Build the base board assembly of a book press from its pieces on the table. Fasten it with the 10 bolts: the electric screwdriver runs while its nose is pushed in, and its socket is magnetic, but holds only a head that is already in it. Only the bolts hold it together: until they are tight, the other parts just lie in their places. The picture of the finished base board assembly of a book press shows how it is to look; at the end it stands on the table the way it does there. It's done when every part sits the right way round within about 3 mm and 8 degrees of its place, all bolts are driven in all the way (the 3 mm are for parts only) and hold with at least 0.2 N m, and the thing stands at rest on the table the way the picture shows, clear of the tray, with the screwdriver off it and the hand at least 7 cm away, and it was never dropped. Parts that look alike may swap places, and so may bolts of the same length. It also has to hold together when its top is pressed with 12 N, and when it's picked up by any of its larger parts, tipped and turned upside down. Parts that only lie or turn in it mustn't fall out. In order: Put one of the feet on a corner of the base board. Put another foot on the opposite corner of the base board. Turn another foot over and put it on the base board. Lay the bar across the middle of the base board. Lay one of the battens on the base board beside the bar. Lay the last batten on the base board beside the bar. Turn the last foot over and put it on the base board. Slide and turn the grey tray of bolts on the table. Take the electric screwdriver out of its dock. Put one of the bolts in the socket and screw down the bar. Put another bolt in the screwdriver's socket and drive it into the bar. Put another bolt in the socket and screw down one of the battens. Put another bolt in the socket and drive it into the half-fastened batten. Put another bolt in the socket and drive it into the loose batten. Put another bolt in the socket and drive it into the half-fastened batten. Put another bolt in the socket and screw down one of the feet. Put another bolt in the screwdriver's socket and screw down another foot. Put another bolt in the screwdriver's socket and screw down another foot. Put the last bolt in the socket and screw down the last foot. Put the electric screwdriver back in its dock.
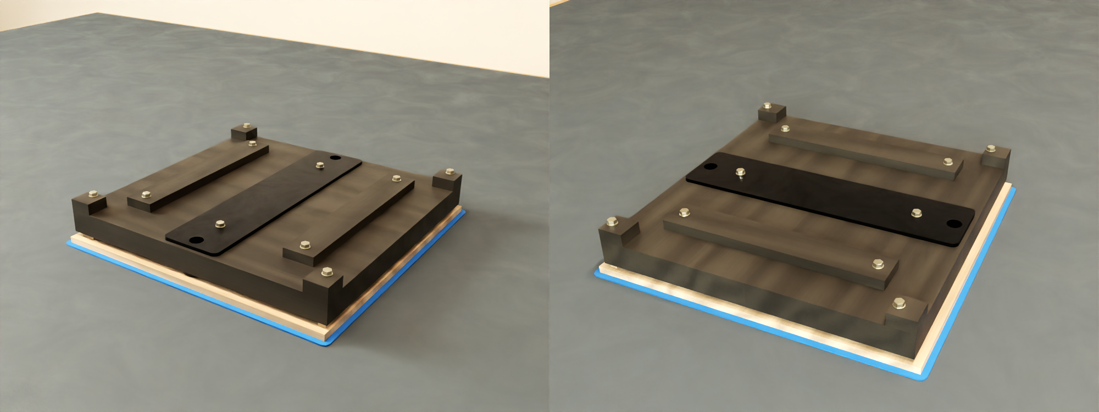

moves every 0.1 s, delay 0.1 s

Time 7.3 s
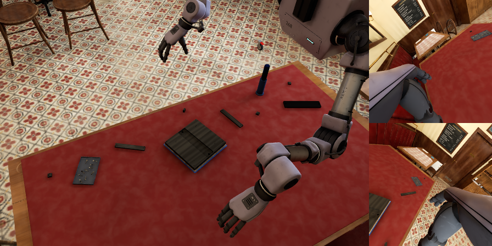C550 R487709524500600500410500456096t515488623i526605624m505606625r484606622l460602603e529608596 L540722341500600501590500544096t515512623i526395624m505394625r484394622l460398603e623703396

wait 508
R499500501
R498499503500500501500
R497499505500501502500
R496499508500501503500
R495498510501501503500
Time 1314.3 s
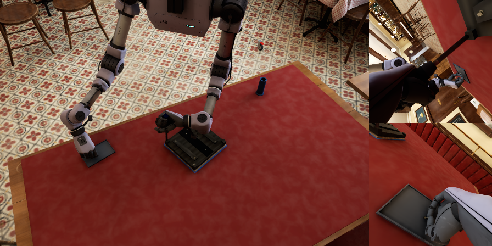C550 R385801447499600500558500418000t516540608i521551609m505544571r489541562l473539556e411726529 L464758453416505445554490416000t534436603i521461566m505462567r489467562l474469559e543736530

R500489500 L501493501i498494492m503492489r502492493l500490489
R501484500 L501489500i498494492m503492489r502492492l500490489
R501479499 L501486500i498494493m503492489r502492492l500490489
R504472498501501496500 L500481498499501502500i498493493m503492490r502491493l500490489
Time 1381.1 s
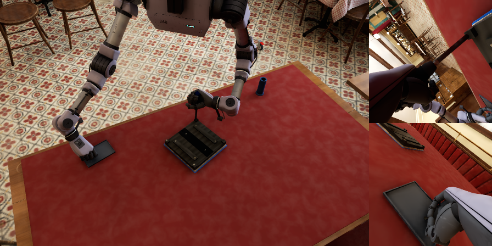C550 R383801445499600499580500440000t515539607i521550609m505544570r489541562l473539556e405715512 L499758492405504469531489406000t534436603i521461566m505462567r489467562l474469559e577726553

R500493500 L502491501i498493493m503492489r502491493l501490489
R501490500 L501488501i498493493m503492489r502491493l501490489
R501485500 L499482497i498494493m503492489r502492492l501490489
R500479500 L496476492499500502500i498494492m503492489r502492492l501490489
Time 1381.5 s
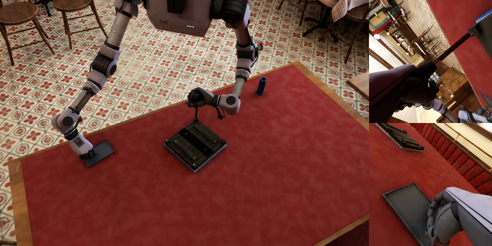C550 R383798445499600499580500440000t515539607i521550609m505544570r489541562l473539556e406717515 L499754492405503469531488406000t534436603i521461566m505462566r489467562l474469559e578726554

R504473499501501497500 L490472485498500506500i498494492m503492489r502492492l501490489
R511468497504504493500 L484472476497500509500i498493493m503492489r502491493l501490489
R521468493507509487500 L479472469496499511500i498493493m503492489r502491493l501490489
R531473488510514480500 L478473466495499511500i498493493m503492489r502491493l501490489
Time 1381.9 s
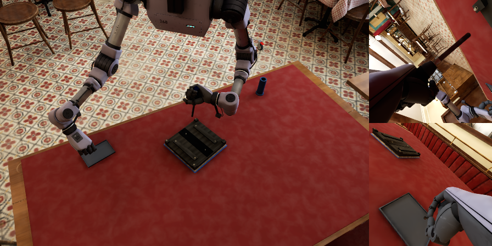C550 R386787444504600502578498438000t515539607i521550609m505544570r489541562l473539556e406720521 L495742486405494469532488406000t534436603i521461566m505462566r489467562l474469559e575728549

R539479487513517475500 L478472466496499511500i498494493m503492489r502492493l501490489
R542481487514519473500 L478471465496499511500i498494493m503492489r502492493l501490489
R543482488513519473500 L478472465496499511500i498493493m503492489r502492493l501490489
R542483489513518474500 L478473466496499511500i498493493m503492489r502492492l501490488
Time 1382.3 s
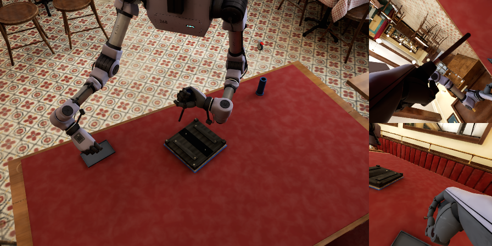C550 R403776439539591513558487419000t516539607i521550609m505544570r489541562l473539556e408720519 L486729471408476469535487407000t534436603i521461566m505462566r489467562l474469559e562735537

R543483488514519473500 L478472466496499511500i498493493m503492489r502492492l501490488
R544483488514519473500 L478471465495499511500i498494493m503492490r502491493l501490488
R544484489513519473500 L478470466495499511500i498494493m503492490r502491493l501490489
R545485490513519473500 L477470466496499511500i498493493m503492490r502491493l501490489
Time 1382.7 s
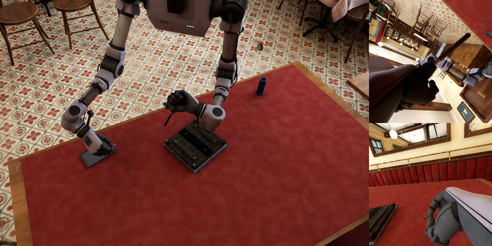C550 R423767434574566513528488405000t516539607i521550609m505544570r489541562l473539556e413724521 L476717456414458470538487408000t534436603i521461566m505462566r489467562l474469559e548737523

R541486491512517475500 L479473469497498510500i498493493m503492489r502491493l501490489
R536487492511515479500 L483477473497498509500i498494493m503492489r502491493l501490489
R529490494509512483500 L486483479498499507500i498494493m503492489r502492493l501490489
R520493496506509488500 L490488485499499505500i498494493m503492489r502492492l501490489
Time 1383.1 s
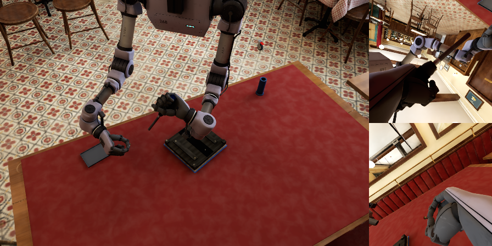C550 R441760430594533501500501400000t516539607i521550609m505544570r489541562l473539556e424730528 L468704443422443472541488410000t534436603i521461566m505462566r489467562l474469559e536734509

R510496498503505493500 L494494492499499502500i498493493m503492490r502492492l501490489
R504498500501502497500 L498498497i498493493m503492490r502491493l501490489
R501500500i500497498 Li498493493m503492489r502491493l501490489
Li498494493m503492489r502491493l501490489
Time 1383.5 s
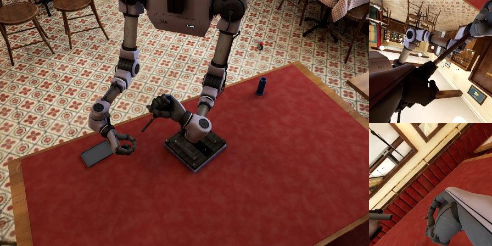C550 R447757428597521494492508401000t516539607i521550609m505544570r489541562l473539556e429732531 L465701438425439473542489410000t534436603i521461566m505462566r489467562l474469559e532733504

Li498494493m503492489r502491493l501490489
Li498494493m503492489r502491493l501490489
Li498493493m503492489r502492493l501490489
Li498493493m503492489r502492492l501490489
Li498494493m503492490r502492492l501490489
Li498494493m503492490r502491493l501490489
Li498493493m503492489r502491493l501490489
Li498493493m503492489r502491493l501490489
Li498494493m503492489r502491493l501490489
Li498494493m503492489r502491493l501490489
Li498494493m503492489r502492493l501490489
Li498493493m503492489r502492492l501490489
Li498493493m503492489r502492492l501490489
Li498494493m503492490r502491493l501490489
Li498494493m503492490r502491493l501490489
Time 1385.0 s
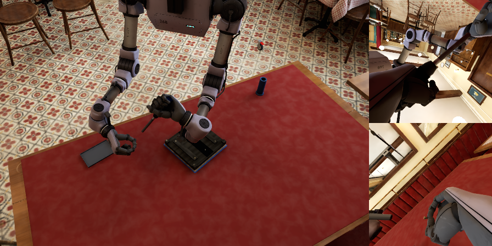C550 R447757428597522494492508401000t516539607i521550609m505544570r489541562l473539556e429732531 L465701438425439473542489410000t534436603i521461566m505462566r489467562l474469559e533733504

Li498494493m503492489r502491493l501490489
Rt501502500 Li498493492m503493489r502491493l501490489
Li498493492m503492489r502491493l501490489
Li498493493m503492490r502492493l501490489
Li498493493m503492490r502492492l501490489
Li498493493m503492490r502492492l501490488
Li498493493m503492490r502491493l501490488
Li498493493m503492490r502491493l501490489
Li498493493m503492490r502491493l501490489
Li498493493m503492489r502491493l501490489
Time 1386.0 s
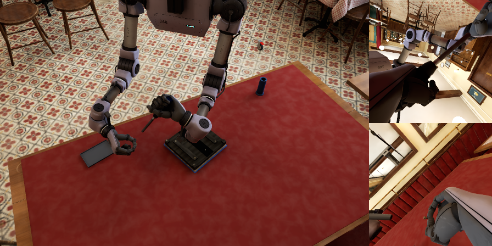C550 R447757428597522494492508401000t516540608i521550609m505544570r489541562l473539556e429732531 L465701438425439473542489410000t534436603i521461566m505462566r489467562l474469559e533733504

Li498493493m503493489r502491493l501490489
Li498493493m503492489r502491493l501490489
Li498494493m503492490r502492493l501490489
Li498494493m503492490r502492492l501490489
Li498493493m503492490r502492492l501490489
Li498493493m503492490r502491493l501490489
Li498493493m503492490r502491493l501490489
Li498493493m503492489r502491493l501490489
Li498494493m503493489r502491493l501490489
Li498494493m503492489r502491493l501490489
Ri500496498 Li498493493m503492490r502491493l501490489
Li498493493m503492490r502492493l501490489
Rt501503499 Li498493493m503492490r502492492l501490489
Li498494493m503492489r502492492l501490489
Li498493493m503492489r502491493l501490489
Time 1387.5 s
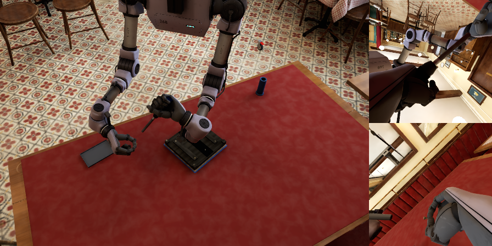C550 R447757428597522494492508401000t516540608i521550609m505544570r489541562l473539556e429732531 L465701438425439473542489410000t534436603i521461566m505462566r489467562l474469559e533733504

Li498493493m503492490r502491493l501490489
Li498493493m503492490r502491493l501490489
Li498494493m503492489r502491493l501490489
R500500500500499501500 L499500501500500499500i498494493m503493489r502491493l501490489
R502500499500496503500 L496503502498500497500i498493493m503492489r502492493l501490489
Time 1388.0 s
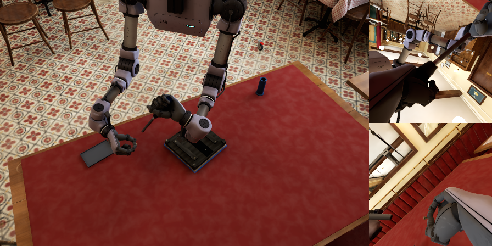C550 R447757428597522494492508401000t516540608i521550609m505544570r489541562l473539556e429732531 L465701438425440473542489410000t534436603i521461566m505462566r489467562l474469559e533733504

R504500498501492506500 L493506504495499495500i498493493m503492490r502492492l501490489
R506500496501487511500 L490510507491498492500i498493493m503492490r502492492l501490489
R508499496501485513500 L489513510489498489500i498493493m503492490r502491493l501490489
R509499496501484513500 L489513510489498488500i498493493m503492490r502491493l501490489
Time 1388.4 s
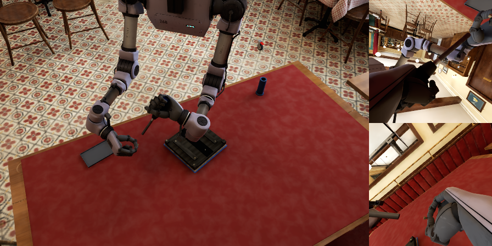C550 R449758428594533508506508401000t516540608i521550609m505544570r489541562l473539556e429730526 L461705441421444477543476413000t534436603i521461566m505462566r489467562l474469559e533733505

R508499498501486511500 L490511509491498490500i498494493m503492490r502491493l501490489
R507495500501490508500 L492508506493499493500i498494493m503493489r502491493l501490489
R506492503501494505500 L495505504496500495500i498493493m503493489r502491493l501490489
R507490505 L498502502498500497500i498493493m503492489r502492493l501490489
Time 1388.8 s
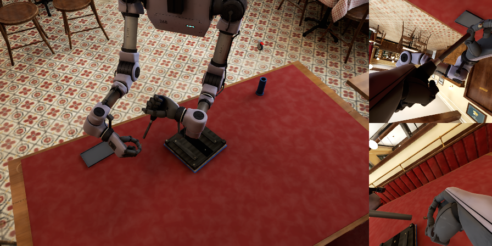C550 R452757428586545525522512403000t516540608i521550609m505544570r489541562l473539556e432726516 L457710445415452481541460418000t534436603i521461566m505462566r489467562l474469559e532734508

R505492504 Li498493493m503492490r502492492l501490489
R502496503500500500500t500502499 Li498494493m503492490r502492492l501490489
Li498494493m503492490r502491493l501490489
Li498493493m503492490r502491493l501490489
